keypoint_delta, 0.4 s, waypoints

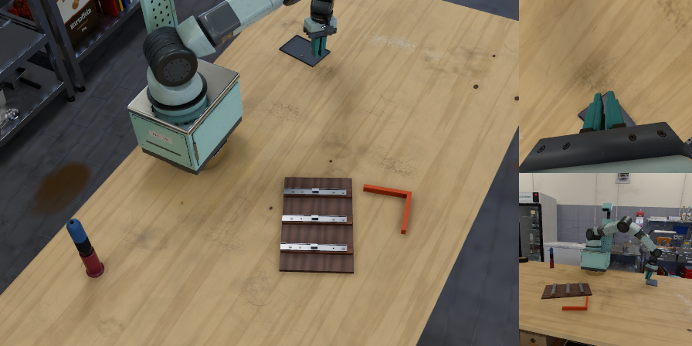R 102 1402 1670, -9 99 -13, -92 -13 -37, 10. Camera 1465, -5 77 64, 100 6 0

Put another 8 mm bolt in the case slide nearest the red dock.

R439521571503499501508499491
